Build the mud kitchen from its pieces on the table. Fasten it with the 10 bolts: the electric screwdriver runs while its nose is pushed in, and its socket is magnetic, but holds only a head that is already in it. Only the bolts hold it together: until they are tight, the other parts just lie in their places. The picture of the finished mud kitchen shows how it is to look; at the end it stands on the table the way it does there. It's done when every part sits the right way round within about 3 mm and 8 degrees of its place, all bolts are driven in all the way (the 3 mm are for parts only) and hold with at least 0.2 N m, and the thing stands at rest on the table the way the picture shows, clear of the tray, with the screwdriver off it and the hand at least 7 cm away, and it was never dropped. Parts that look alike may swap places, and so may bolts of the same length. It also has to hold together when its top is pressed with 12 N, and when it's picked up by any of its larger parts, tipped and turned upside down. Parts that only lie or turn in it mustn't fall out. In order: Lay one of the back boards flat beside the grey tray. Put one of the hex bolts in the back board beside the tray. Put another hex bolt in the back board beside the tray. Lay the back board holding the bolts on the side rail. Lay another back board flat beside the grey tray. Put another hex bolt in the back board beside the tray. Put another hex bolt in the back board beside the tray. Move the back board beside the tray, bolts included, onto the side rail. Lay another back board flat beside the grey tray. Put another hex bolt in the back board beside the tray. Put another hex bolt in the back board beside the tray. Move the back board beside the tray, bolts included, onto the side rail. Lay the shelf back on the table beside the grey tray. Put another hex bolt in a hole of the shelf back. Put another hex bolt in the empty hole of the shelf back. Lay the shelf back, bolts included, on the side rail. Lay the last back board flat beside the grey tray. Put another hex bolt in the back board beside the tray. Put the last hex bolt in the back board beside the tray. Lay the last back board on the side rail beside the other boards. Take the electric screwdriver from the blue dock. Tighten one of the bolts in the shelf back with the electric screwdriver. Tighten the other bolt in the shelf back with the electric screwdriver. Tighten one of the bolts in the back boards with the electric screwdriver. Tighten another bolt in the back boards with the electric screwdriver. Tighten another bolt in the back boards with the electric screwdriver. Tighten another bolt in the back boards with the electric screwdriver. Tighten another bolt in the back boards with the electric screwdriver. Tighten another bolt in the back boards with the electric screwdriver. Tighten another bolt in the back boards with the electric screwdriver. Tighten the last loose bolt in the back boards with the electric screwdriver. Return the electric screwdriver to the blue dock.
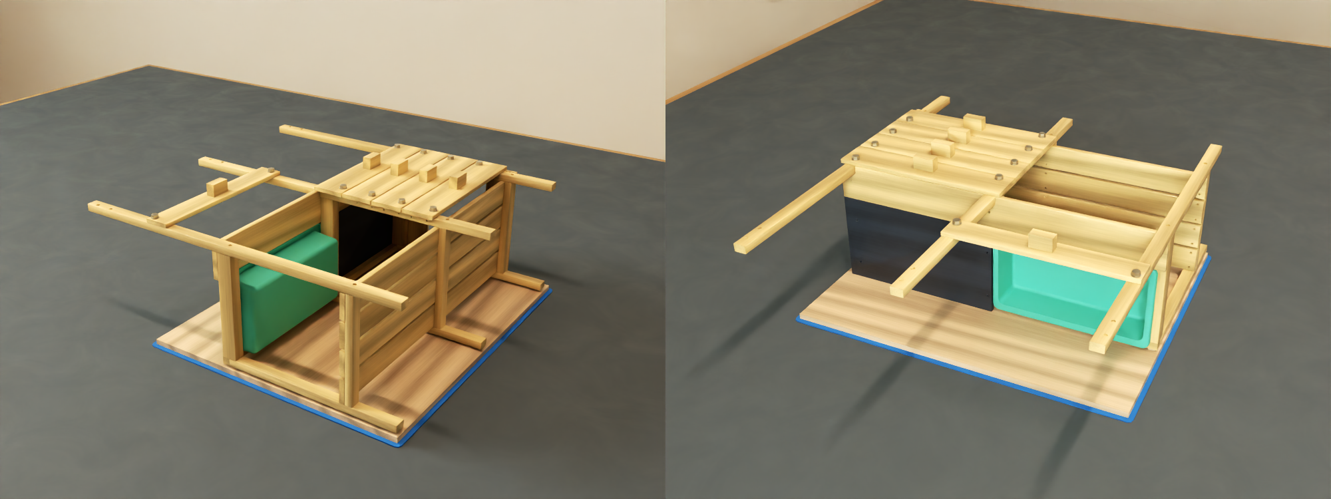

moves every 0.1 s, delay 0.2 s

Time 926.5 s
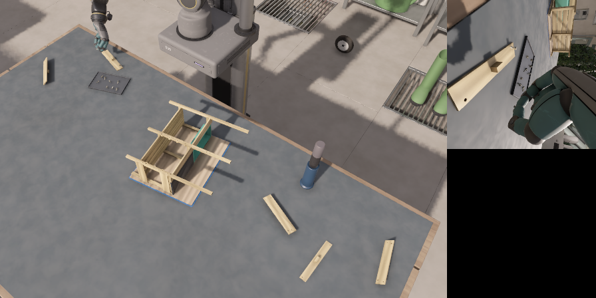C553 R367770579452578459564500424000t515534590i516545591m506537555e416673595

hold
hold
hold
hold
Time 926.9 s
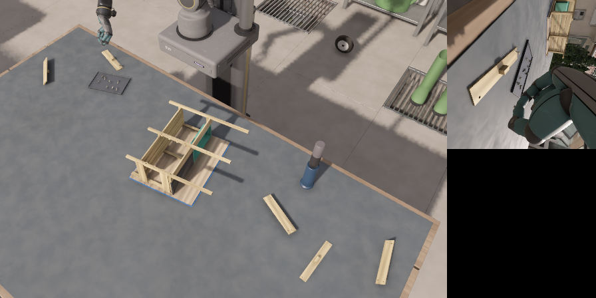C553 R368768587446570455564500423000t515534590i516545591m506537555e418674599

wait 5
R500501500
R499504500
R499509501
R500515501
R501518502
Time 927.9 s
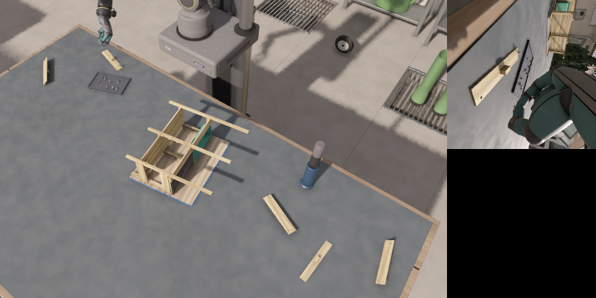C553 R368769587446571455564500423000t515534590i516545591m506537555e417674599

R501520502i501497498
R500518502
R500515501
R500510501
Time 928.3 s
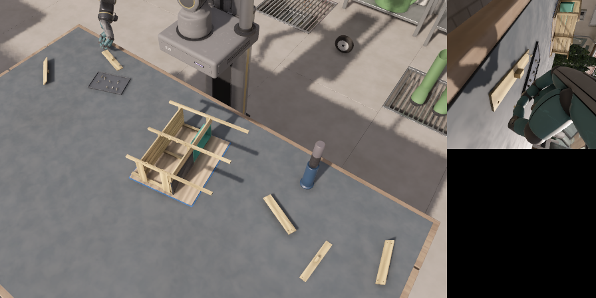C553 R368776588446571454564499423000t515534590i516545591m506537555e416679601

R500505500
hold
hold
hold
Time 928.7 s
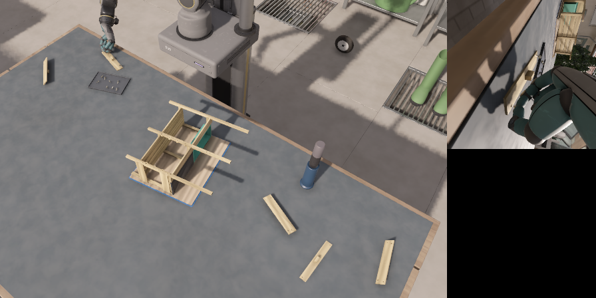C553 R368779589446571455564499423000t515534590i516545591m506537555e415683601

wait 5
R500500499
R500501498
R500502496
Rt500502500
R499502498
hold
R499501498
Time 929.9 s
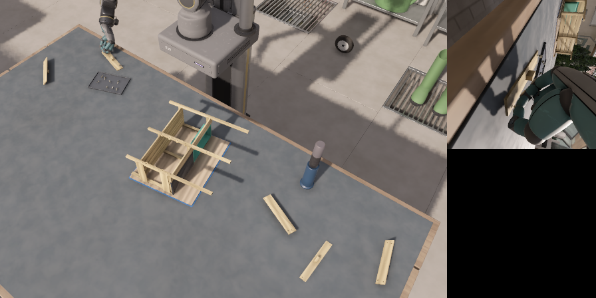C553 R368780588446571455564500423000t515534590i516545591m506537555e415683601

Rt500503498i500499500
R500500497t500503498i500499500
R499500498
R500500500
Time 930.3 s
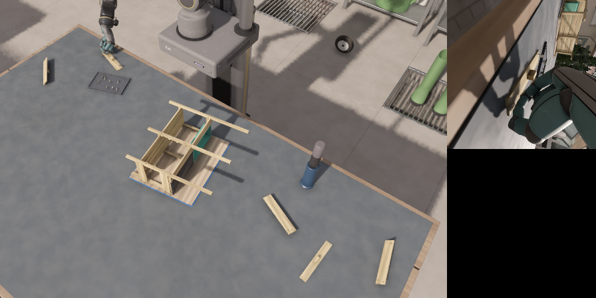C553 R368781588446571455564499423000t515534591i517543590m506537555e415684601

hold
hold
hold
hold
